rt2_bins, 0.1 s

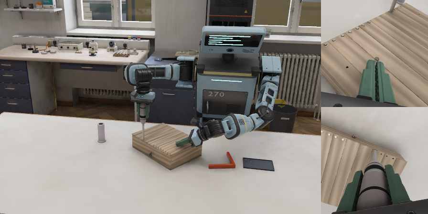R 514 -412 980, 3 -1 -100, -9 -100 0, 32. L 556 -222 857, -8 -86 -50, -100 8 1, 2. Base. Camera 2054 -68 1643, -92 -15 -37, -17 99 1

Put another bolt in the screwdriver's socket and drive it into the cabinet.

0 128 128 132 128 128 128 255 128 128 128 128 128 128 255 128 128 128
